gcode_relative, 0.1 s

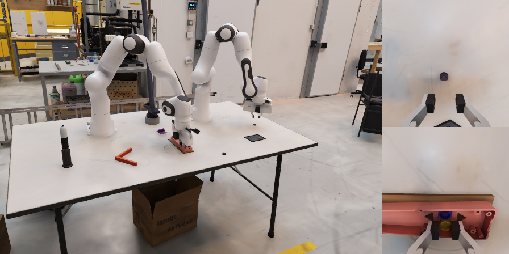R 452 9 27, -4 3 -100, 100 0 -4, 18. L 308 672 68, 0 0 -100, 64 77 0, 30. Camera 1811 -701 746, -81 45 -37, 47 88 5

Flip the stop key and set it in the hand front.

T1 G91 G1 X-0.1 Y0.0 Z0.0 A0.0 B0.0 C0.0 S0.1
T2 G91 G1 X-0.1 Y0.0 Z0.0
